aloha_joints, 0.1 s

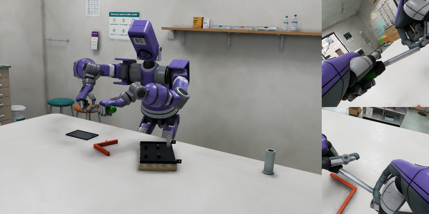R joints 130 31 -86 78 76 -77 81, 662 -88 923, -10 38 -92, 88 -39 -26, 0, tips 17 41 106, 19 53 108, 6 45 63, -10 43 56. L joints 107 20 -55 63 74 -46 -13, 745 13 911, 28 -29 -91, -67 62 -40, 0, tips 65 -96 79, 21 -31 72, 5 -28 60, -11 -25 55. Torso joints 292. Base. Camera 2004 725 1324, -92 -31 -23, -33 94 4
[1.870, 0.354, -0.968, 1.095, 1.295, -0.802, -0.219, 0.00, 0.065, -0.096, 0.079, 0.021, -0.031, 0.072, 0.005, -0.028, 0.060, -0.011, -0.025, 0.055, 2.276, 0.534, -1.508, 1.367, 1.329, -1.337, 1.413, 0.00, 0.017, 0.041, 0.106, 0.019, 0.053, 0.108, 0.006, 0.045, 0.063, -0.010, 0.043, 0.056, 0.292, 0.000, 0.000, 0.000]

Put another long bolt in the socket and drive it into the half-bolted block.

[1.872, 0.352, -0.975, 1.106, 1.284, -0.803, -0.205, 0.00, 0.065, -0.095, 0.080, 0.022, -0.031, 0.066, 0.005, -0.032, 0.059, -0.011, -0.029, 0.051, 2.278, 0.513, -1.506, 1.352, 1.326, -1.335, 1.417, 0.00, 0.020, 0.054, 0.097, 0.022, 0.040, 0.099, 0.006, 0.045, 0.063, -0.010, 0.043, 0.056, 0.292, 0.000, 0.000, 0.000]
